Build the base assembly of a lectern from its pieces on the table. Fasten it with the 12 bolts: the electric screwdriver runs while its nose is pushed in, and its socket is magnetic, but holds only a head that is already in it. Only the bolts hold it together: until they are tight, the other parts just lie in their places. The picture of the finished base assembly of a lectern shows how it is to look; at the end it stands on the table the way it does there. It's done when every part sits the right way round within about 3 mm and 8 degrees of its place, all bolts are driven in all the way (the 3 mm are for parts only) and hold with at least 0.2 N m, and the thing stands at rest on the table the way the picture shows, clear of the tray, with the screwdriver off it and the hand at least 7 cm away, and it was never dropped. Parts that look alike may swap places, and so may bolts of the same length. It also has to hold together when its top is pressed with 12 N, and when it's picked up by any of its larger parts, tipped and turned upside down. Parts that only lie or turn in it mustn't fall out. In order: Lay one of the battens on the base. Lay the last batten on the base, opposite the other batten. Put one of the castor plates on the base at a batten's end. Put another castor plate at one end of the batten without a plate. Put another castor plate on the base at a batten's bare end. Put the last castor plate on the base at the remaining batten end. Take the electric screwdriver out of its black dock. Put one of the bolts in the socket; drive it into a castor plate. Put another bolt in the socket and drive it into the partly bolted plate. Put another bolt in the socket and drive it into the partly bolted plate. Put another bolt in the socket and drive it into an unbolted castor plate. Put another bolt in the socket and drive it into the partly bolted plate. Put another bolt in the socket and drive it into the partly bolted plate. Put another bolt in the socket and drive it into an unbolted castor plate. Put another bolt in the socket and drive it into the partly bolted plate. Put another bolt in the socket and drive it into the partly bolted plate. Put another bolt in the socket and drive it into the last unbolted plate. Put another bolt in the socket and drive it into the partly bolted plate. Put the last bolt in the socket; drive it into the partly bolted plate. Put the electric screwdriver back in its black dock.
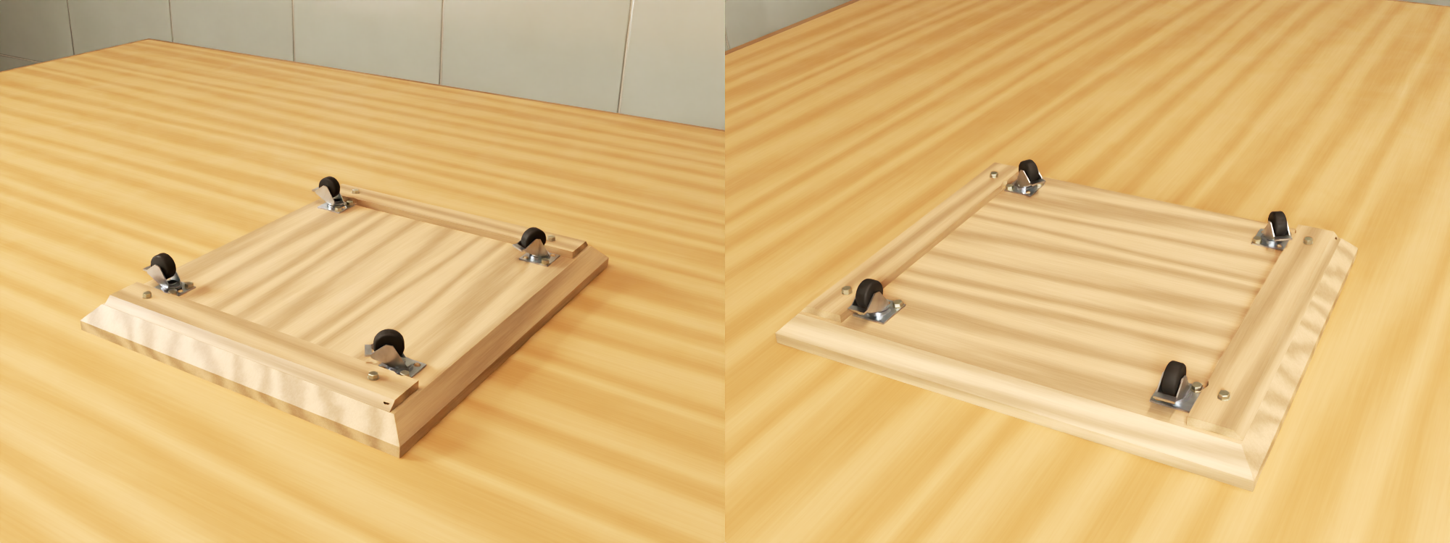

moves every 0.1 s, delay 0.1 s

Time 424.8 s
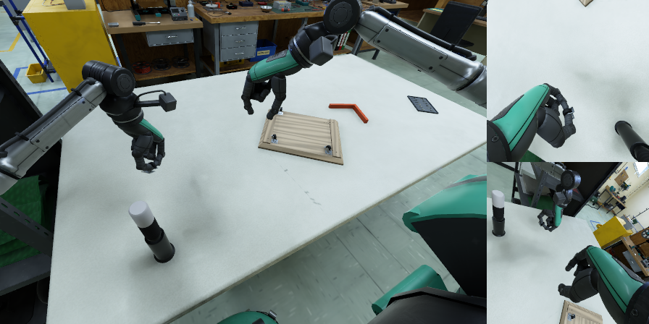C547 R512566350500600500405500532017t515524625i515569625m507544574r490540566l479539560e603536299 L447599333494583445491445417001t518464605i519441607m506455563r490457556l478458551e416557262 E473540

L497485510503477510500e503485507
L497485510504477509500
L496484510505477509500
L496483510506477509500e503482506
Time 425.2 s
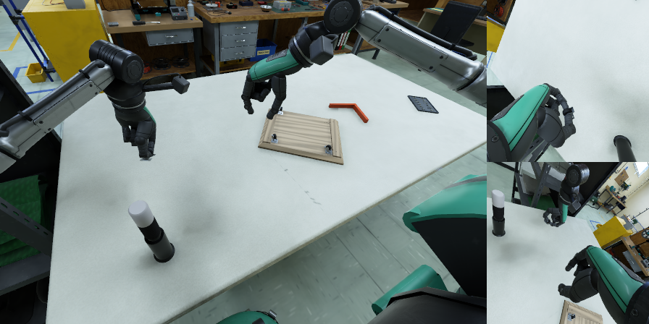C547 R512566350500600500405500532017t515524625i515569625m507544574r490540566l479539560e603536299 L446592337501586449528451417001t518464605i519441607m506455563r490457556l478458551e418551265 E473540

L496483510507478509500
L495482510508478508500
L496482509509478508500e503483504
L495482509510478508500
